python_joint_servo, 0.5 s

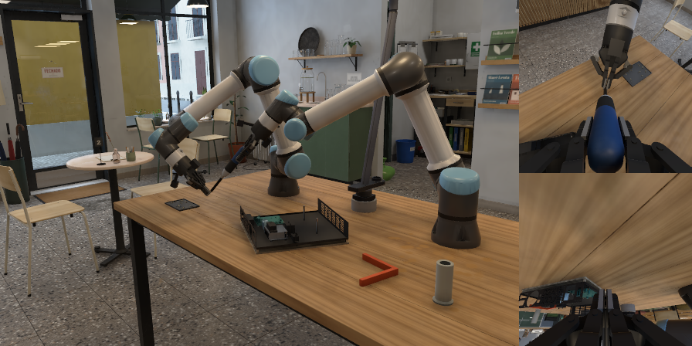R joints -21 19 104 85 72 22, 516 -374 113, -42 50 -75, -77 -64 0, 2. L joints 53 24 93 159 93 15, 416 -258 253, 43 -50 -75, -64 -76 14, 32. Camera 1423 1109 567, -61 -76 -22, -78 63 -3
right.servo_j([-0.374, 0.327, 1.811, 1.486, 1.252, 0.392])
right.gripper.move(0.002)
left.servo_j([0.926, 0.426, 1.630, 2.774, 1.615, 0.260])
left.gripper.move(0.032)

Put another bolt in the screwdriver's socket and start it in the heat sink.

right.servo_j([-0.374, 0.327, 1.811, 1.480, 1.248, 0.391])
right.gripper.move(0.000)
left.servo_j([0.921, 0.426, 1.640, 2.795, 1.609, 0.257])
left.gripper.move(0.000)
